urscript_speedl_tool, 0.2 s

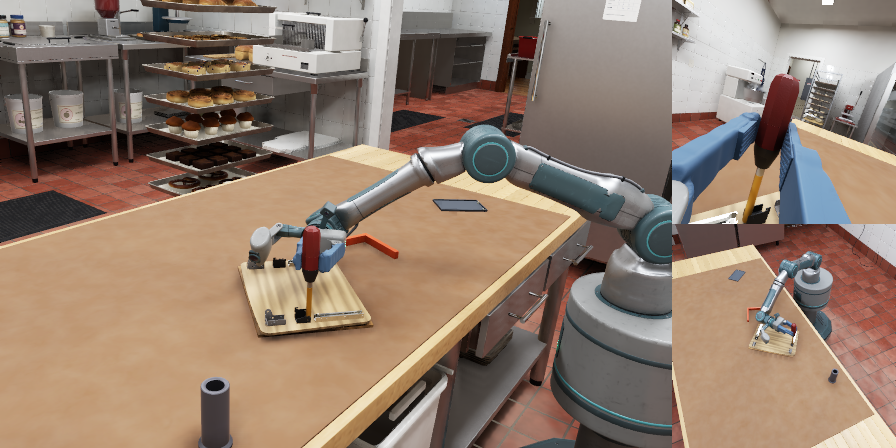R -31 468 1016, -18 -10 -98, -98 1 17, 30. Base. Camera 609, 2 36 93, 100 -7 0

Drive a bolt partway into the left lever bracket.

speedl(in_tool([0.007, 0.023, 0.032, -0.02, -0.26, 0.18]), a=5)
rq_move(254)
set_base([0.000, 0.000, 0.00])
